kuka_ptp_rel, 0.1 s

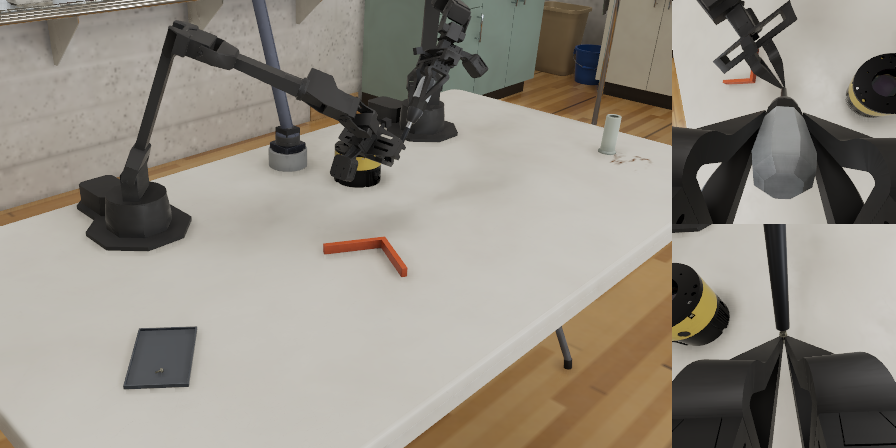R joints 45 20 92 44 45 107, 363 -24 120, -2 67 -75, 100 4 0, 2. L joints 43 8 83 26 65 -85, 357 78 246, 3 -58 -82, -84 43 -34, 33. Camera 1310 -1138 703, -63 63 -45, 70 71 2

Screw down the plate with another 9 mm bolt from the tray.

R: PTP_REL {A1 -0.08, A2 0.00, A3 -0.02, A4 0.00, A5 0.25, A6 0.00}
R: GRIP(0.0)
L: GRIP(28.7)
